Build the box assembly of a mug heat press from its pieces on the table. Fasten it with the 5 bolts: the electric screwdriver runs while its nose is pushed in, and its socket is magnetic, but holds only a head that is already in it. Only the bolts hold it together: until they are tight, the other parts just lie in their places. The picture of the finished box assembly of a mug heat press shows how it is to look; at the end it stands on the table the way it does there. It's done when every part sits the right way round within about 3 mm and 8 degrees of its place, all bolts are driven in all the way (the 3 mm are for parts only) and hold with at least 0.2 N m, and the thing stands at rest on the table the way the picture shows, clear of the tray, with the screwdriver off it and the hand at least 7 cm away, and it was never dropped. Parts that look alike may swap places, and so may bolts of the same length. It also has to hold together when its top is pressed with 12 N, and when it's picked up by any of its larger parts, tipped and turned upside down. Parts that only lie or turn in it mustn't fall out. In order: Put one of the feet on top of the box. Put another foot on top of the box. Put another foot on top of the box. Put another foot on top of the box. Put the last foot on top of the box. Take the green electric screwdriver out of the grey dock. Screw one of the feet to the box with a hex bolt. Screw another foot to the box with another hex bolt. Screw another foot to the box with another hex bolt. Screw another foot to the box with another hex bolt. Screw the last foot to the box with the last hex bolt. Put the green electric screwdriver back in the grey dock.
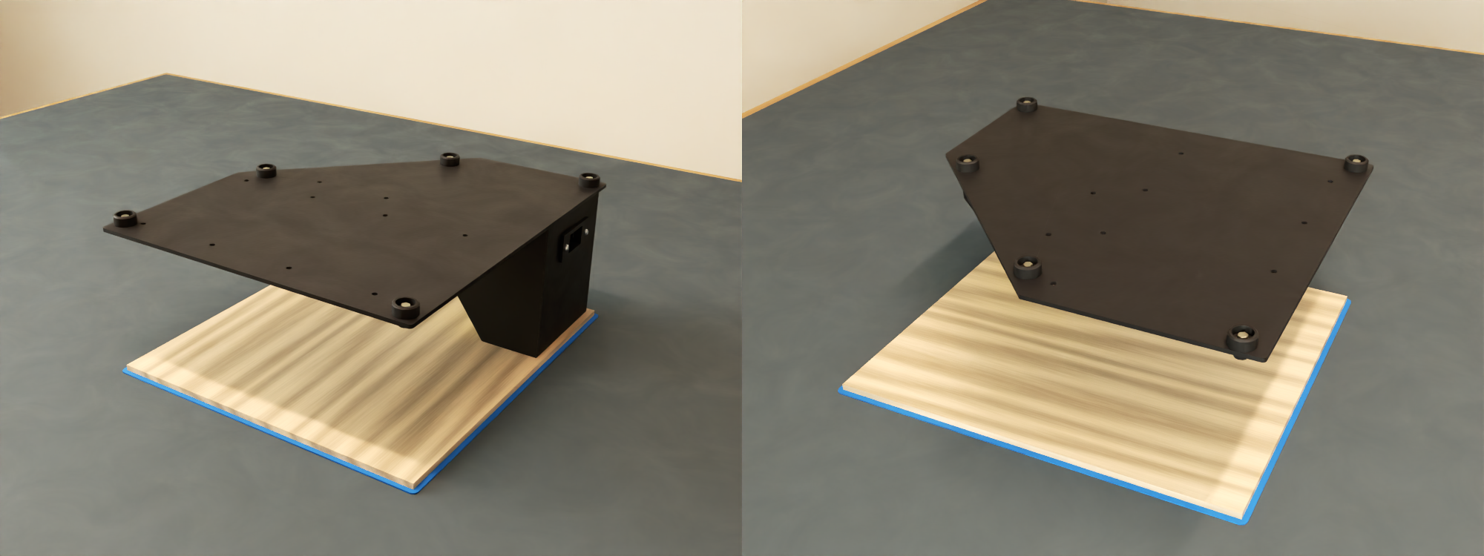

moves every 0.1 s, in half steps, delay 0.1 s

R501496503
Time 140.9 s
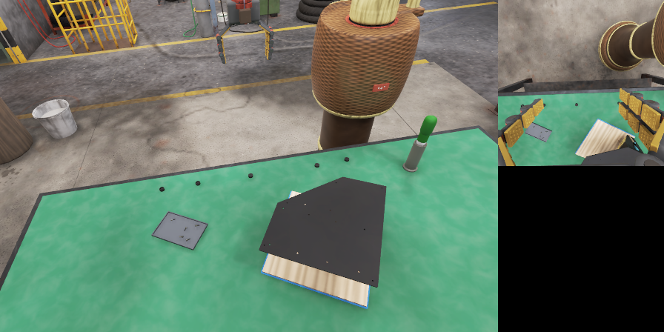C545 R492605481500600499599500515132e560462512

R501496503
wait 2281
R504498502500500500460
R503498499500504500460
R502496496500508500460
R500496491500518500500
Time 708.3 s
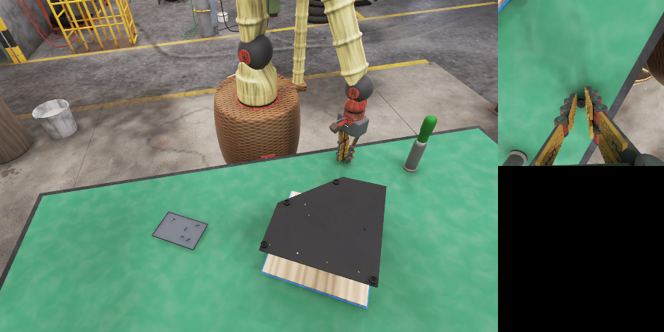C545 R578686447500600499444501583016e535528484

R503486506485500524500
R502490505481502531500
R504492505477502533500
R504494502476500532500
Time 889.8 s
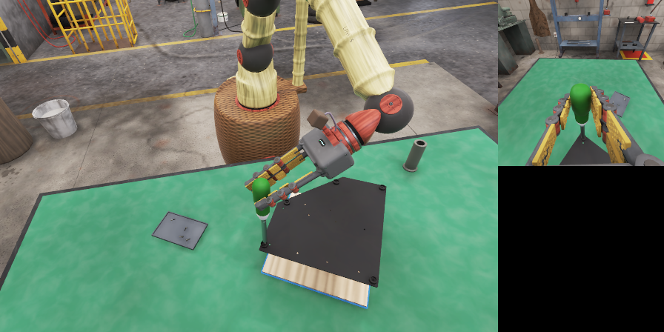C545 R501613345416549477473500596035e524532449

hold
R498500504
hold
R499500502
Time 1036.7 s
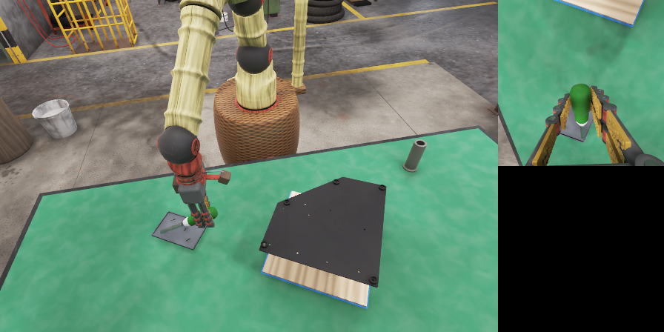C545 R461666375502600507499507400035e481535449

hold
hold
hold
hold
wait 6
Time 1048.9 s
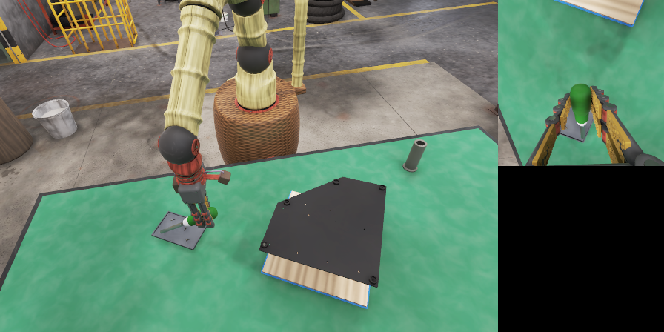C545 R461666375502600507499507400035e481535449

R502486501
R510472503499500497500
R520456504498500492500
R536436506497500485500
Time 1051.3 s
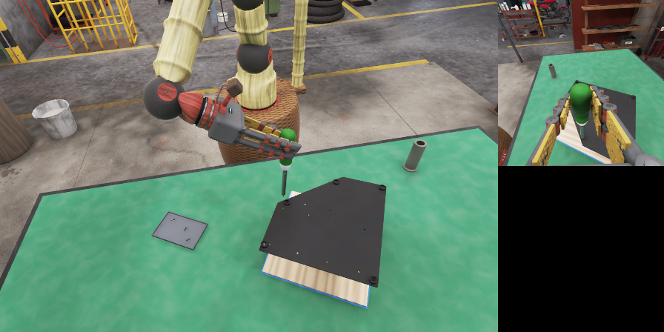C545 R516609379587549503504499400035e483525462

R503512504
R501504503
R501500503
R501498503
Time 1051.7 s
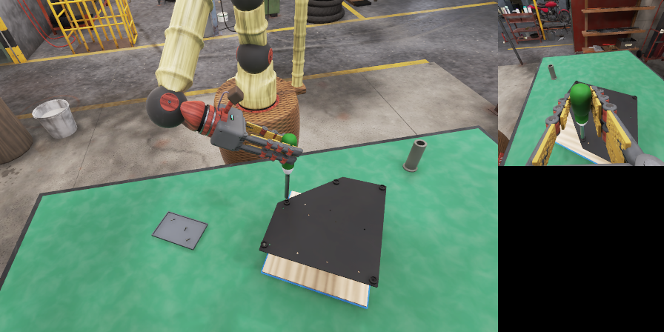C545 R516612379587548503504499400035e483525461

hold
hold
hold
hold
hold
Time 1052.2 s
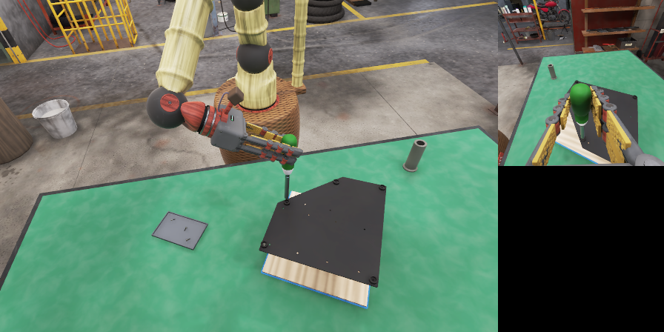C545 R516612379587549503504499400035e483526461

hold
hold
hold
hold
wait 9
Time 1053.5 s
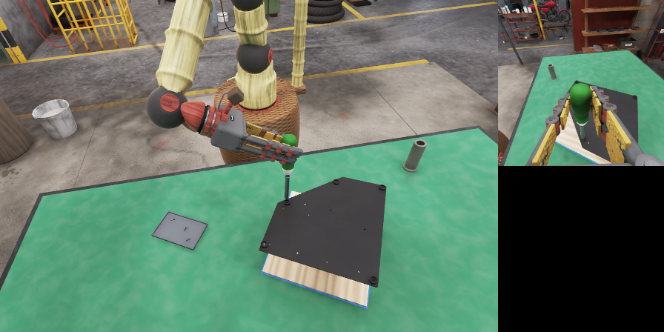C545 R516612379587549503504499400035e483526461

hold
hold
hold
hold
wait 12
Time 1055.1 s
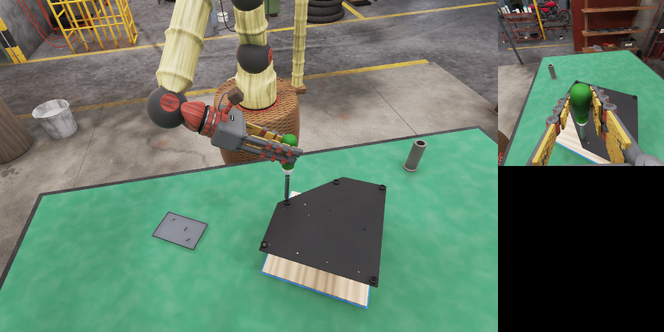C545 R516612379587549503504499400035e483526461

hold
hold
hold
hold
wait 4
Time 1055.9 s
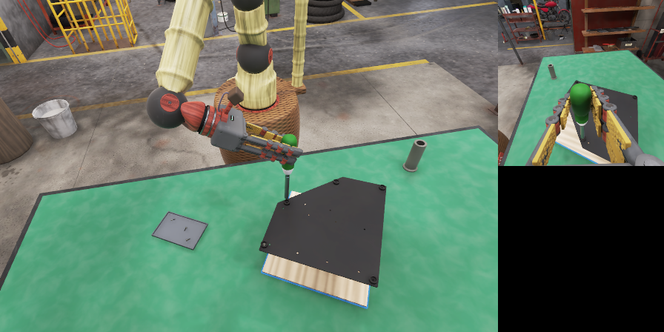C545 R516612379587549503504499400035e483526461

hold
hold
hold
hold
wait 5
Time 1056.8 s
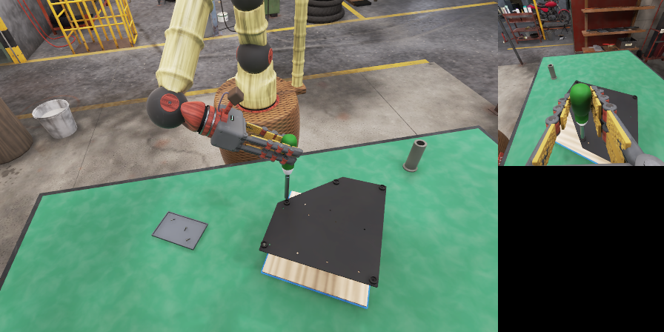C545 R516612379587549503504499400035e483526461

hold
hold
hold
hold
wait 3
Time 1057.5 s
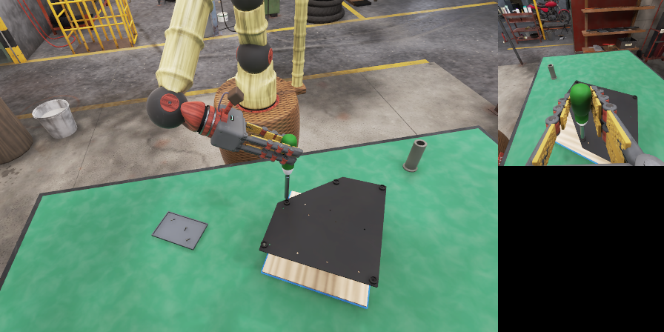C545 R516612379587549503504499400035e483526461

hold
hold
hold
hold
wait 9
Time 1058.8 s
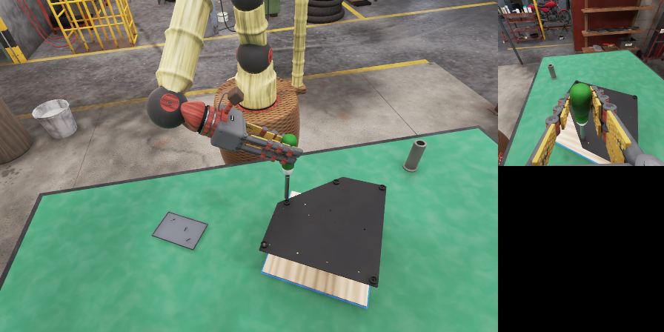C545 R516612379587549503504499400035e483526461

hold
hold
hold
hold
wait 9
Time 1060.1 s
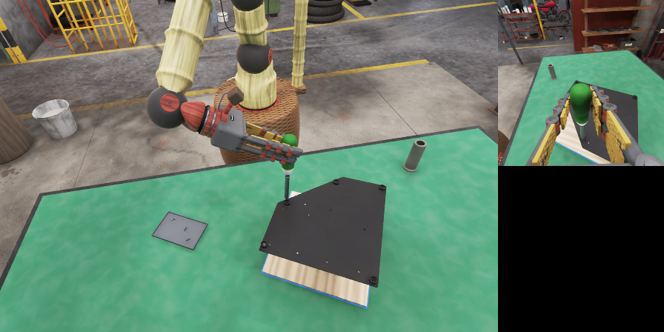C545 R516612379587549503504499400035e483526461

hold
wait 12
R502496501
R503500499
R503502499
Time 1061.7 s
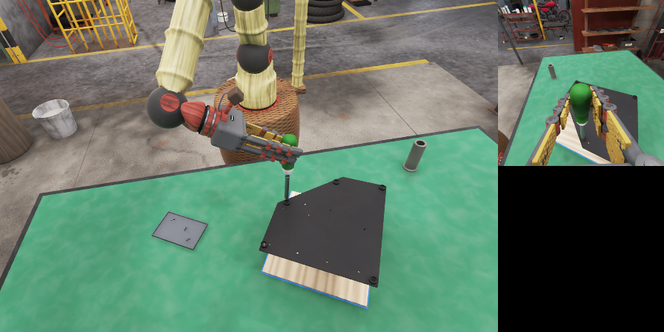C545 R516612378587549503504499400035e483526460

R502504501
R502502501
R501502503
hold
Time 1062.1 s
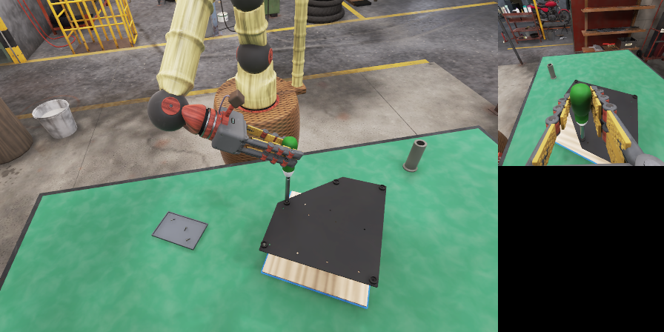C545 R517613378587548503504499400035e483526460

R501500503
hold
hold
R501498503
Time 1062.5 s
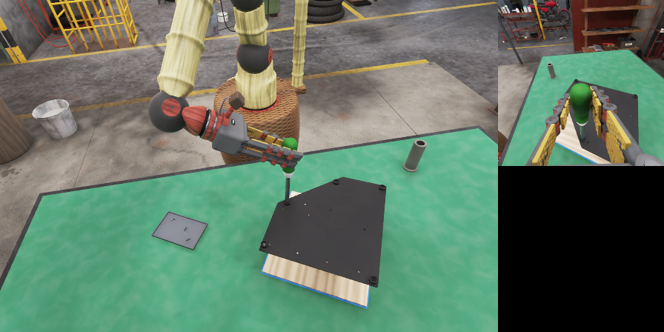C545 R517614378587548503504499400035e483526459

hold
hold
hold
hold
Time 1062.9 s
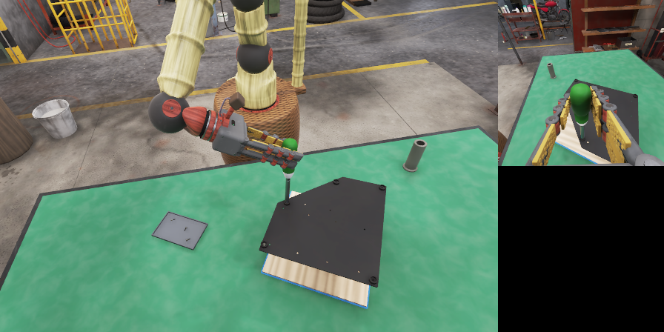C545 R517614378587549503504499400035e483527459

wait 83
R503496504
R503498504
hold
R501500503
R501500503
R501500503
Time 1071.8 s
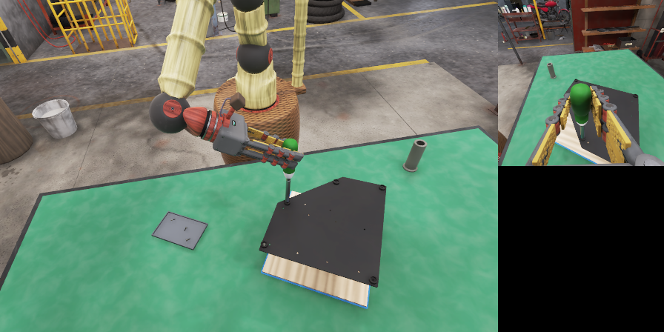C545 R517615378587549503504499400035e483527459

R501498503
R501498503
hold
hold
R501498503
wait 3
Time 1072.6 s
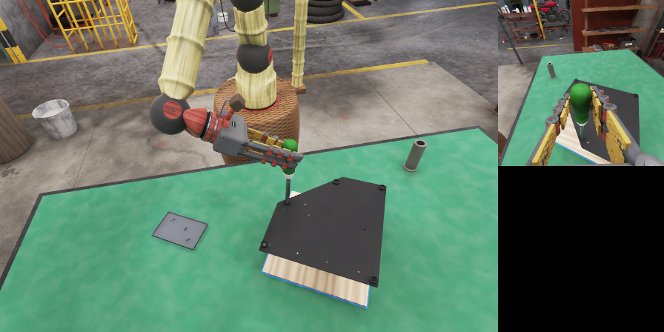C545 R517615378587548503504499400035e483527459

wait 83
R500500504
hold
R499498506500500500500
hold
hold
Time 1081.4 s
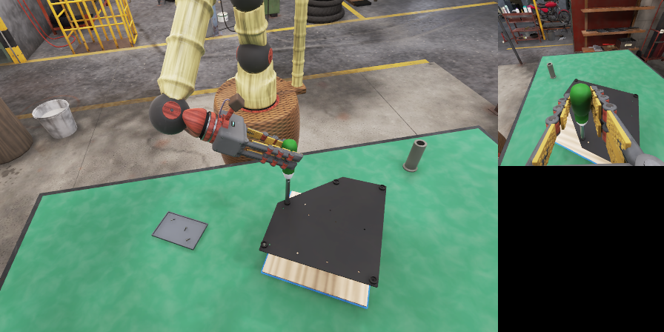C545 R516615379588548503504499400035e482527459

R501498503
hold
R502498501
hold
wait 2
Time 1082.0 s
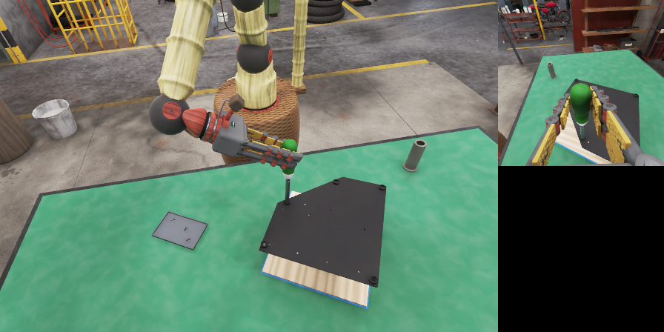C545 R517615378588548503504499400035e482527459

hold
hold
hold
hold
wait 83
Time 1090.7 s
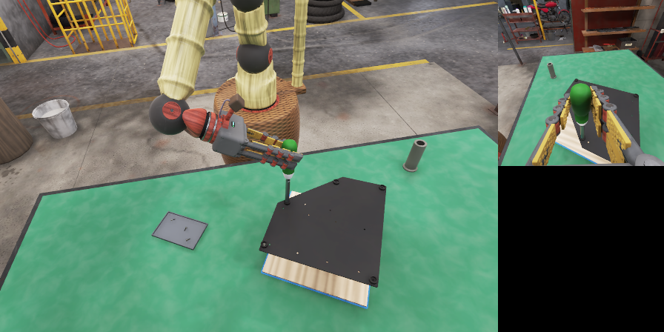C545 R517615378588548503504499400035e482527459

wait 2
R501502503
R501504503
R501504503
R503504504
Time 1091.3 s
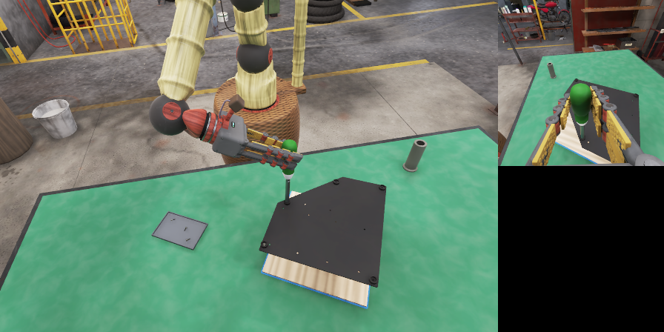C545 R516616378588548503504499400035e482527459

R503506504
R501506503
R502506501
hold
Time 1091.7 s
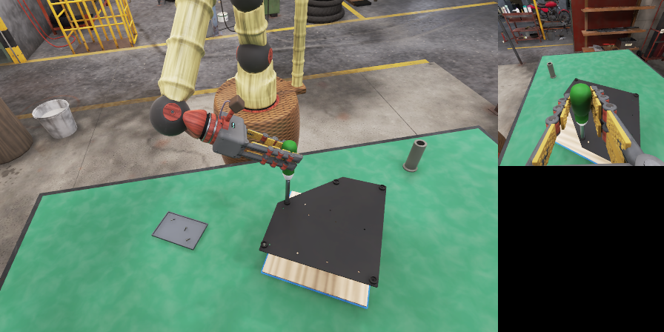C545 R516616379588548503504499400035e482528458

hold
hold
hold
hold
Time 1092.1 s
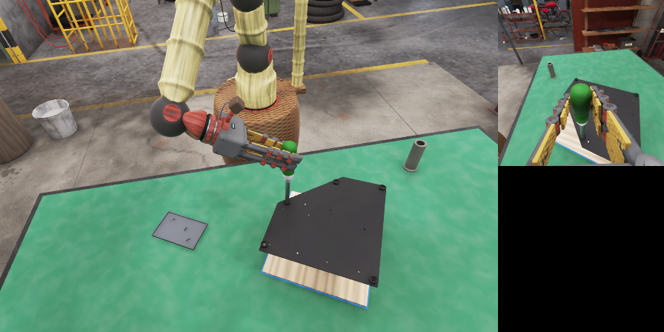C545 R517617378588548503504499400035e482528458

R504506502
hold
R503506504
hold
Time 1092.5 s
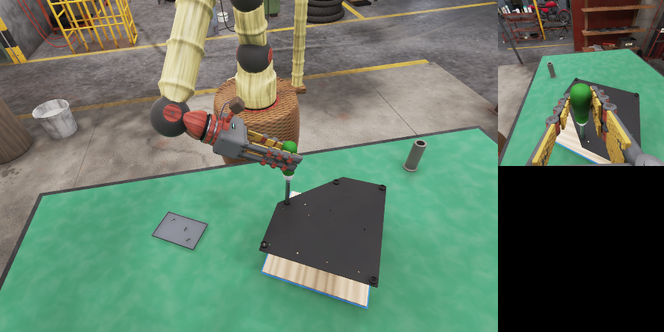C545 R517617378588548503504499400035e482528458

hold
hold
hold
hold
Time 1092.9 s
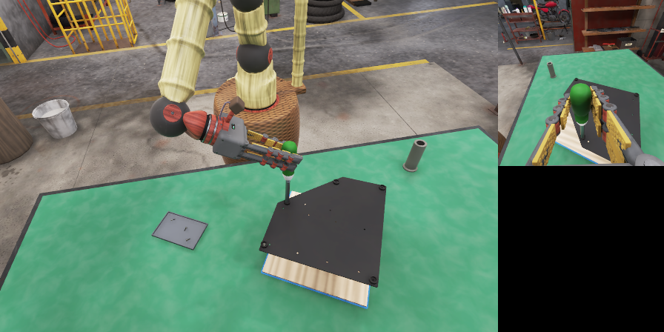C545 R517617378588548503504499400035e482528458

hold
hold
hold
hold
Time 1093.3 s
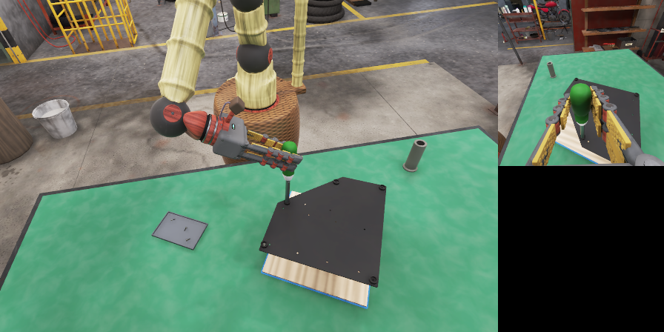C545 R517617378588548503504499400035e482528458

hold
R503504504
hold
R501504503
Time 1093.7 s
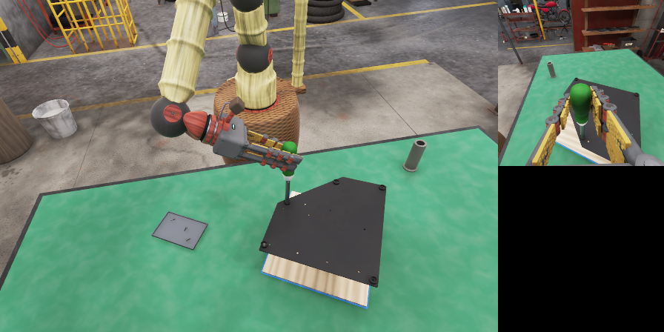C545 R517617378588548503504499400035e482528458

hold
hold
hold
R504504502
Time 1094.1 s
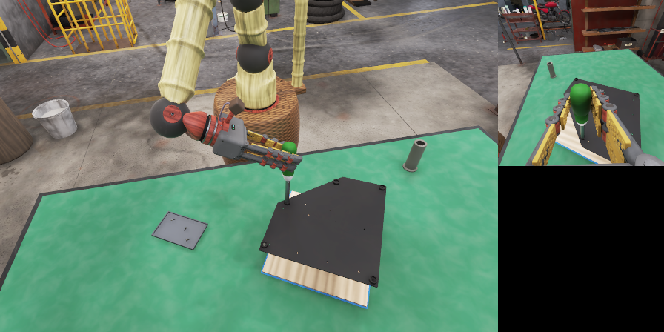C545 R516617378588548503504499400035e482528458

hold
hold
R501504503
hold
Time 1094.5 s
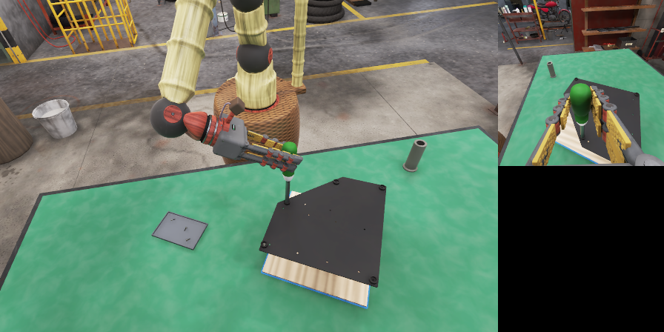C545 R517617378588548503504499400035e482528458

hold
hold
R503504504
hold
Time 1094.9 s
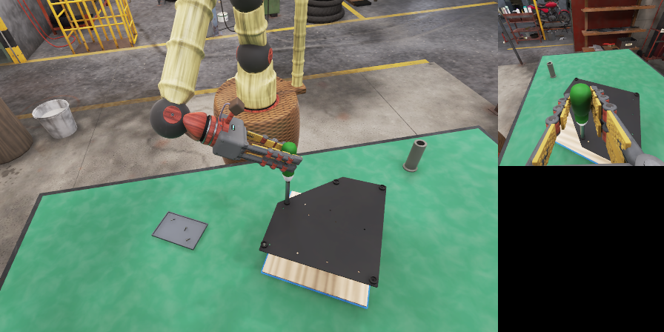C545 R516617378588548503504499400035e482528458

hold
hold
hold
hold
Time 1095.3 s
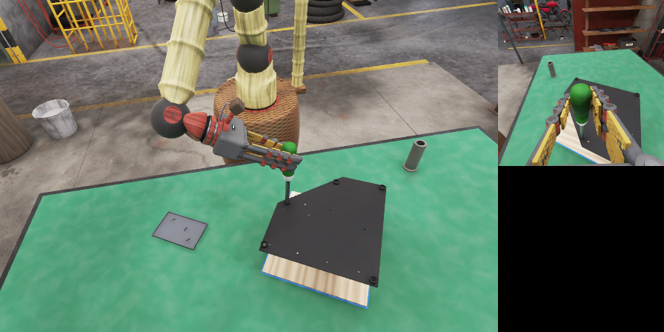C545 R517618378588548504505499400035e482528458

hold
hold
hold
hold
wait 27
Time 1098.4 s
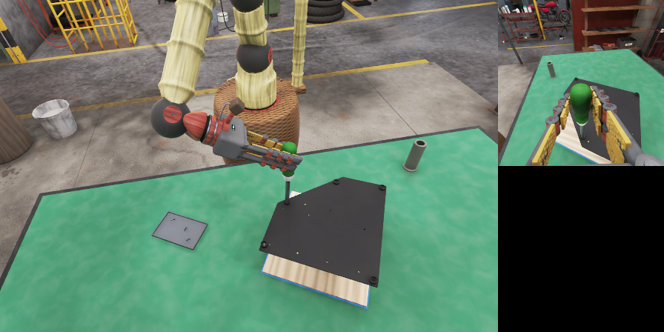C545 R517618378588548503504499400035e482528458

hold
hold
hold
hold
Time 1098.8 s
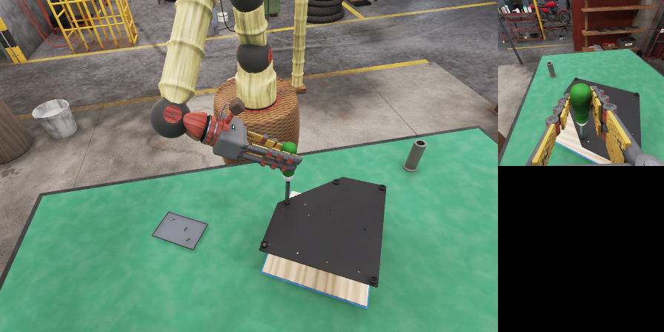C545 R517618378588548503504499400035e482528458

hold
hold
hold
hold
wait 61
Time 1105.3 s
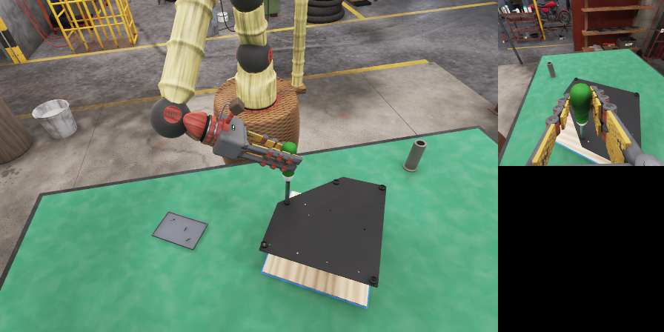C545 R517618378588548503504499400035e482528458

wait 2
R502502501
R502496501
R502486501
R501476503
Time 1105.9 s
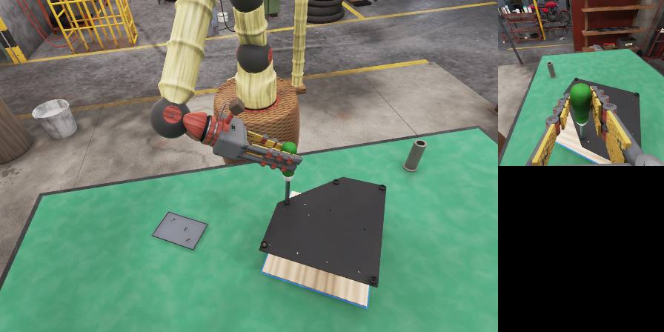C545 R517617378588548503504500400035e482528458

R501466503
R500444504
R502440505
R501450503
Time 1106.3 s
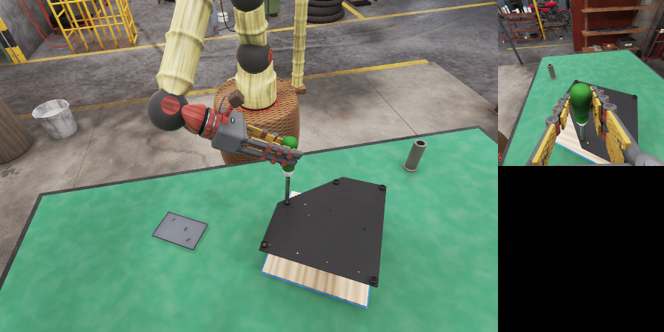C545 R516610378587548503504499400035e483524462

R503468499
R503484499
R502492501
hold
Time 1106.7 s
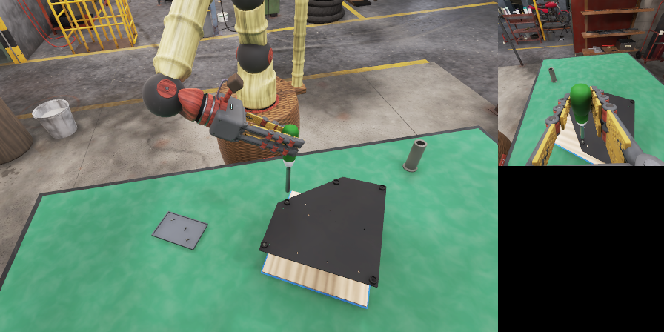C545 R517605378587548503504499400035e484523463

hold
hold
hold
hold
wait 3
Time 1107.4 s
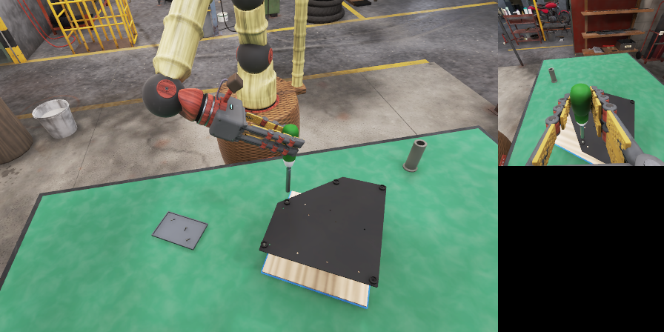C545 R517605378588548503504499400035e484523463

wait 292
R498498504499498502500
R494500506499494506500
R487508511498488512500
R478518520497480523500
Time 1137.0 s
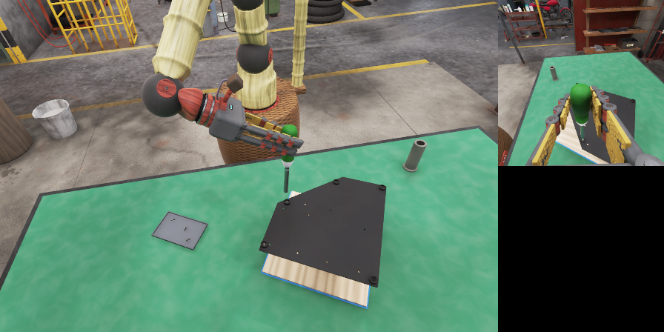C545 R515606379585552506508499400035e484524462

R468530533493474533500
R458540543488468539500
R451550553485464540500
R445558559483462539500
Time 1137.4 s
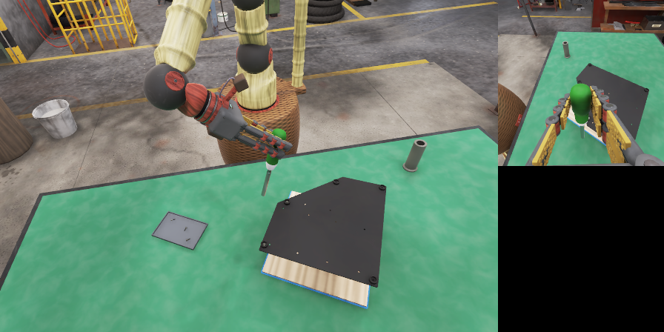C545 R507614386567572518529496404035e486522464

R440562561480464537500
R439564562479466534500
R436564563478468531500
R433564564478470529500
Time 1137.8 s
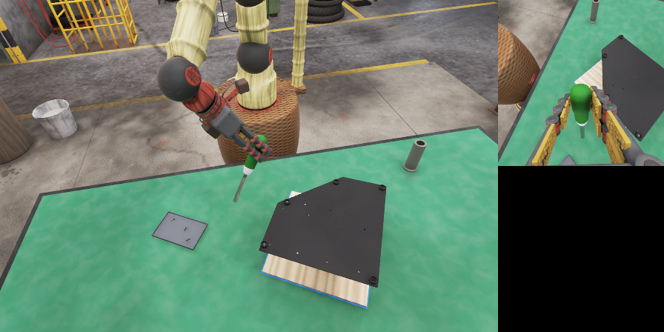C545 R495628398544588520552493415035e489519472

R433562561476470523500
R432560558477472522500
R430558553476474519500
R430560553477476517500
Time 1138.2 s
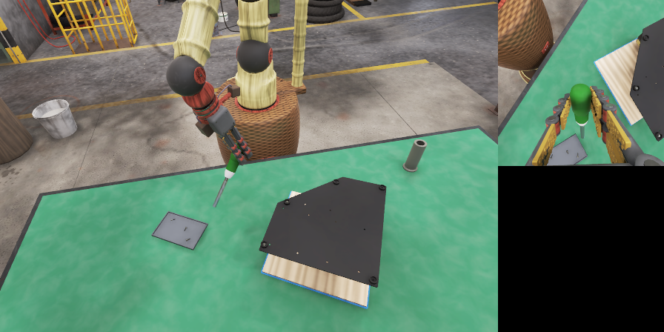C545 R481641409528595511568488428035e489518482

R428560552478476515500
R427562551476476514500
R429560546477478513500
R438556539481482510500
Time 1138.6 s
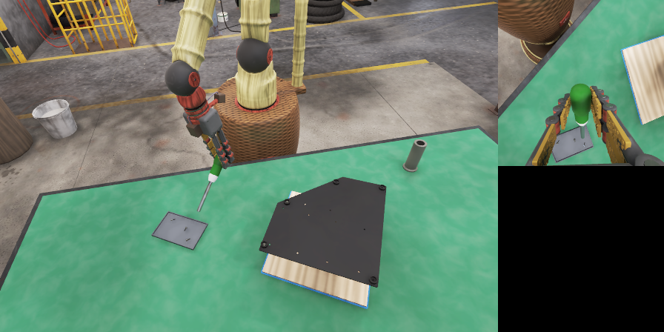C545 R467654419519598499580484442035e488518489

R450550525486486508500e487518502
R468542512492490507500
R484532505
R494516499
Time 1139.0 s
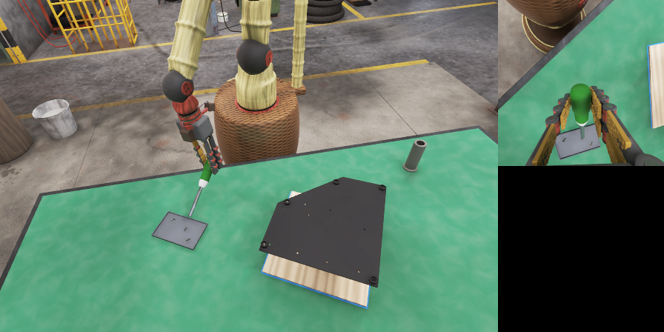C545 R459664421515599494585484449035e485522488

R497510501
hold
R499498502
hold
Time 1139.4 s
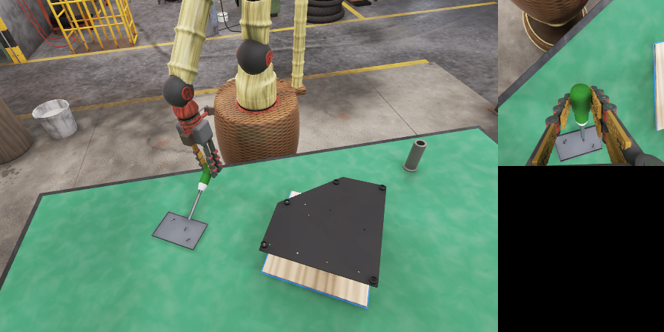C545 R458666421515599495585484449035e484522486

R502496501
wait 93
R499498497
R497502494
R495506488
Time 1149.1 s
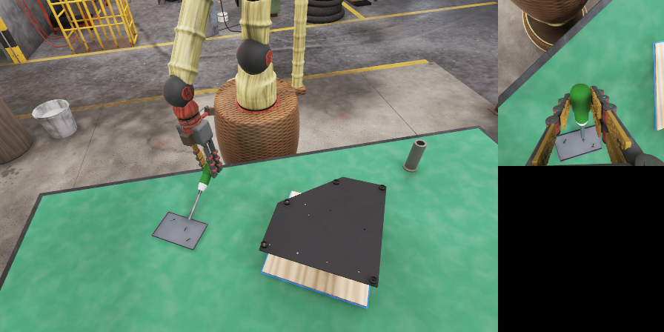C545 R458666421515599495585484449035e484523485

R493508483497500501500
R495508484
R495504488
R496502491
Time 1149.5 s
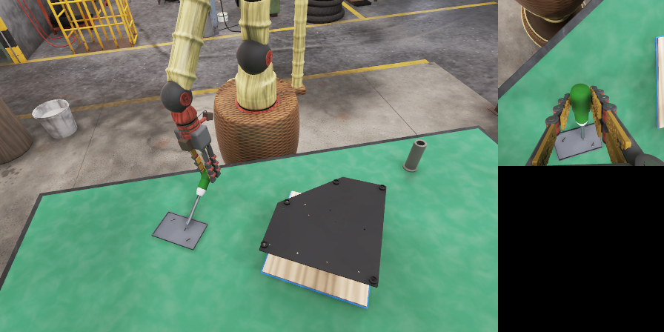C545 R457669417515599494585484449035e482524482

R494500490
R493498487
R492498485
R492496482
